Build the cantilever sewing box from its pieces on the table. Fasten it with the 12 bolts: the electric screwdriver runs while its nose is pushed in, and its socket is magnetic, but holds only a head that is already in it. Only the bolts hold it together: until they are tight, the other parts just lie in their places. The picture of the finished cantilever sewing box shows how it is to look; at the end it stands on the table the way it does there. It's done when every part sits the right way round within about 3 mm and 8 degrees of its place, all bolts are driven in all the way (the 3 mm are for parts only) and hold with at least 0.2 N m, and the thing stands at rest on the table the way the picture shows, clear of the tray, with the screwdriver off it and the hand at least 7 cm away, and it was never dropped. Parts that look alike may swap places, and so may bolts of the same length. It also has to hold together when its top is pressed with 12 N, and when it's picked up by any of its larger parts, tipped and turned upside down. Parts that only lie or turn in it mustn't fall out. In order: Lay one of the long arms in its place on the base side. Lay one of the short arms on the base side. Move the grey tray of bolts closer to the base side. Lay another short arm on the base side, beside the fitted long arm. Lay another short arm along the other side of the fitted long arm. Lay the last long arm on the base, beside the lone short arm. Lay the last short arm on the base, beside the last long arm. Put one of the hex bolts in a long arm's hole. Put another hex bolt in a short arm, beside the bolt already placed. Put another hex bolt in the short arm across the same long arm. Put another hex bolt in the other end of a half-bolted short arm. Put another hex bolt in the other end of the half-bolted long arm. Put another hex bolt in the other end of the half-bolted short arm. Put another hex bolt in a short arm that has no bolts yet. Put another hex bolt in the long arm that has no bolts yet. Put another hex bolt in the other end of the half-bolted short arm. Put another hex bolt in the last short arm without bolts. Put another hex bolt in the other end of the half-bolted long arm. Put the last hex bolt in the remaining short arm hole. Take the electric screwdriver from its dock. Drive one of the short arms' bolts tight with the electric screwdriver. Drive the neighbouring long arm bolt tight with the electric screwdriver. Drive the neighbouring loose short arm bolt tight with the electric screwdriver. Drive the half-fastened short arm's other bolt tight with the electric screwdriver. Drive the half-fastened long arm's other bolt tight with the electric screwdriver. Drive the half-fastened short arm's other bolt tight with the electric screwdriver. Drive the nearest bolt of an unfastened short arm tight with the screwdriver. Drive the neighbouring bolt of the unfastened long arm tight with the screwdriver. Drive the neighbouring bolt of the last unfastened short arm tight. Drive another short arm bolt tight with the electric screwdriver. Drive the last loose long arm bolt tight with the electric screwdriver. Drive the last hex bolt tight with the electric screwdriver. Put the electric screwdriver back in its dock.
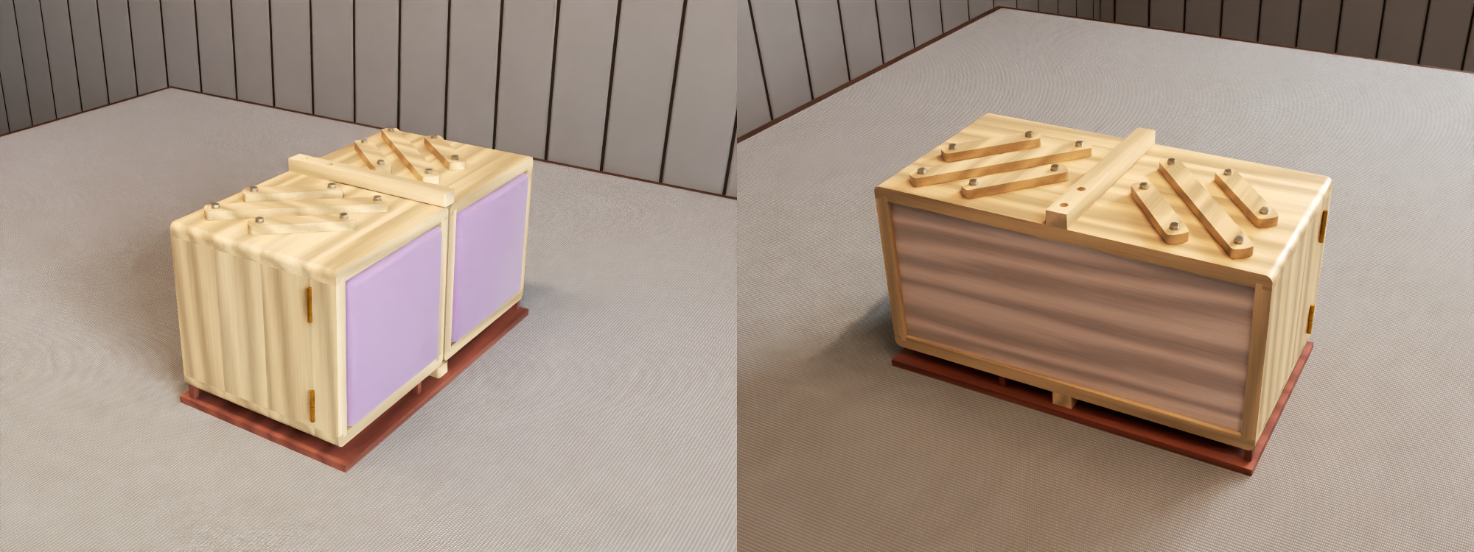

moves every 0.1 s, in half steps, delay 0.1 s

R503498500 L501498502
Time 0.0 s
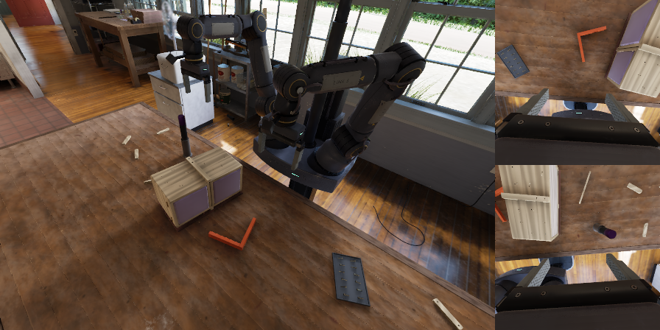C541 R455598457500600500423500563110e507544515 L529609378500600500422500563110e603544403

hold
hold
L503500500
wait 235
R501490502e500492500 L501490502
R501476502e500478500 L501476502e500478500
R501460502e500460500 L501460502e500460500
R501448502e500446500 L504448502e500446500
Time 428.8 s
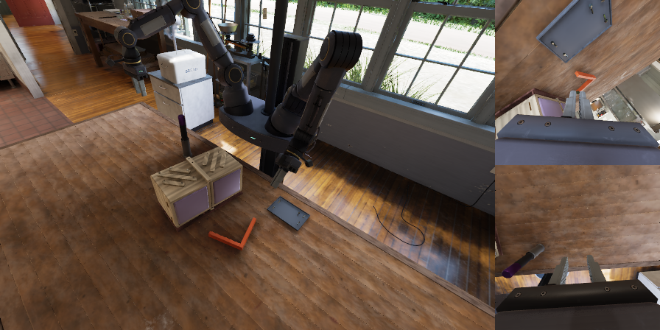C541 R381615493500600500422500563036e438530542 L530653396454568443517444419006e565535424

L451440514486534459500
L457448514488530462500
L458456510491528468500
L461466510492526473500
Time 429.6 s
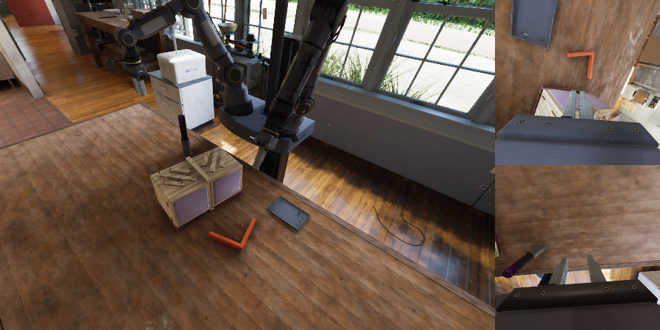C541 R381615493500600500422500563036e438530542 L513637400466579450463439430006e562521451

L461478510493526474500
L448474511491534468500
L434470513491542463500
L425476515493546458500
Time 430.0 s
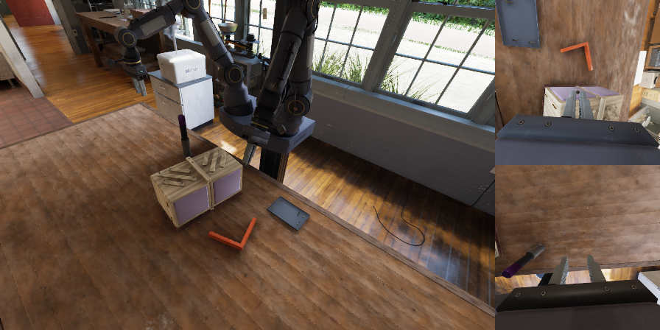C541 R381615493500600500422500563036e438530542 L501632403473584453432449447006e538521474

L422488518496546459500
L420502518498548459500
L415510519498550459500
L418514516501548462500
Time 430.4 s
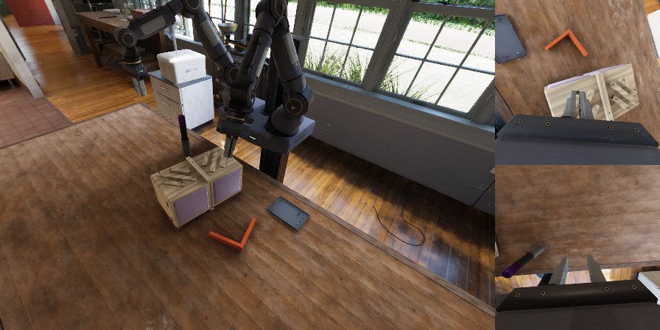C541 R381615494500600500422500563036e438530542 L484631406485589458407473477006e518530487

L420516518502548463500
L428518515503544468500
L441518515503536476500
L467518508502522485500
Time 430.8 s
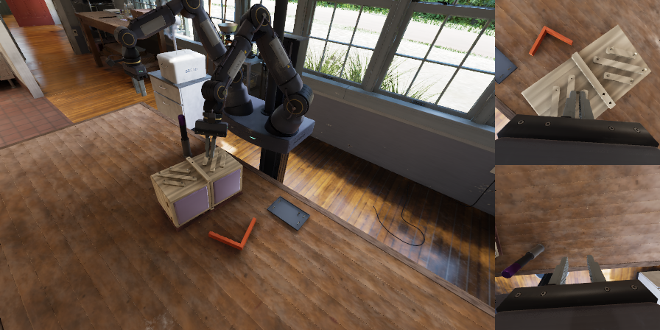C541 R381615494500600500422500563036e438530542 L470635409494592462400495504006e509536487

L487518503502510493500
L498514501
hold
hold
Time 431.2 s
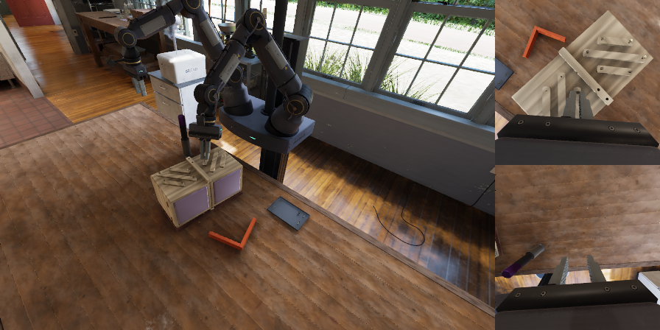C541 R381615494500600500422500563036e438530542 L466638410496593464401500511006e505539485

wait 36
L503502500
L503506500
L503508500
L503506500
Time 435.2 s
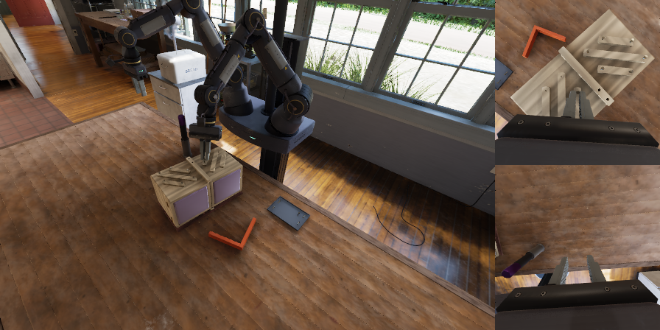C541 R381615494500600500422500563036e438530542 L466639410496593464401499511006e504539485

L504506502
L504504502
L504502502
hold
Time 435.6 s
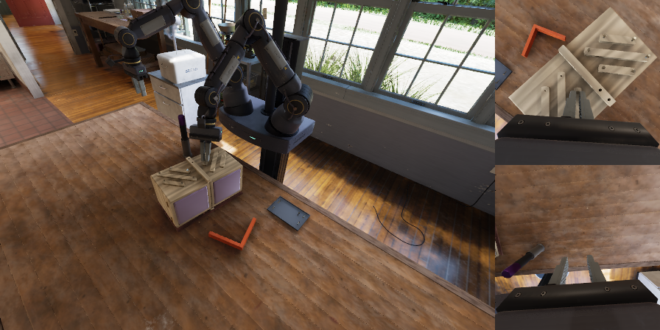C541 R381615494500600500422500563036e438530542 L467640410495593464401499511006e504540485

hold
hold
hold
hold
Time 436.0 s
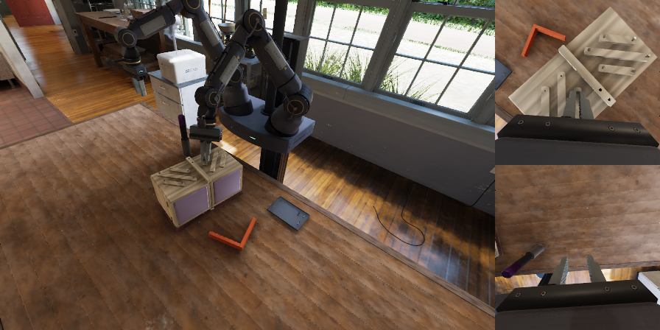C541 R381615494500600500422500563036e438530542 L467640410495593464401499511006e504540485

L503500500
hold
L504502502
L504502502
L504502502
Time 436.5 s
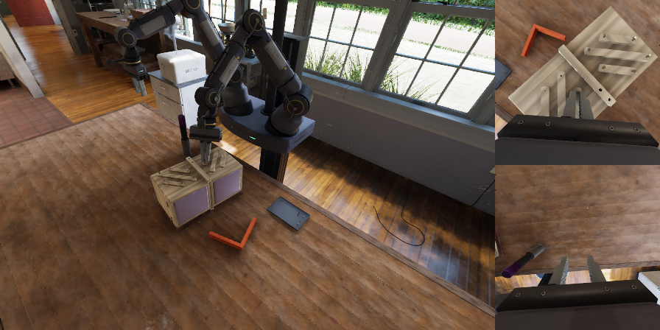C541 R381615494500600500422500563036e438530542 L467640410495593464401499511006e504540485

hold
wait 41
L504500502500500500515
L504500502500500500514e495506504
hold
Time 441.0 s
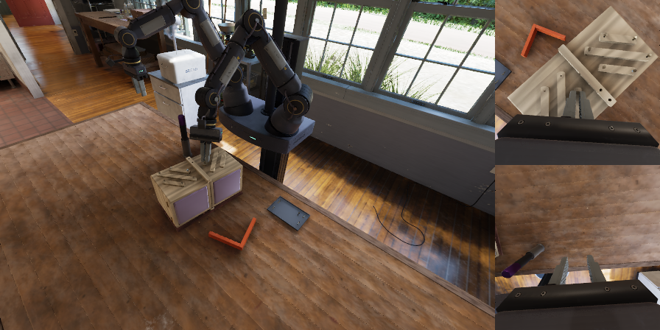C541 R381615494500600500422500563036e438530542 L467641410495593463401499511006e504540485

hold
hold
hold
L503488500
